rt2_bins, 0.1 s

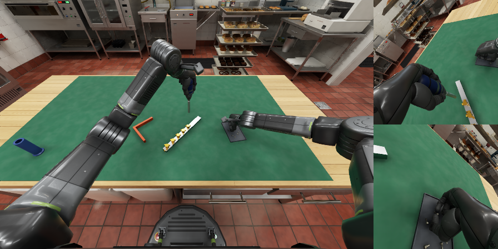R 589 -269 -2, 3 0 -100, 100 -7 3, 1, tips 17 35 105, 18 59 107, 6 43 74, -10 40 66, -21 39 59. L 590 -9 251, 2 -3 -100, -87 50 -3, 22, tips 21 -29 124, 25 -65 125, 7 -65 125, -10 -44 56, -21 -42 51. Base. Head 0 46. Camera 104 -1 592, 65 0 -76, 0 -100 0

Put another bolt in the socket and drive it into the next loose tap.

0 128 128 128 128 128 128 255 128 128 128 128 128 128 128 128 128 128 128 128 128 128 128 128 128 128 128 128 128 238 128 128 128 128 128 128 128 128 128 128 128 128 128 128 128 128 128 128 128 128
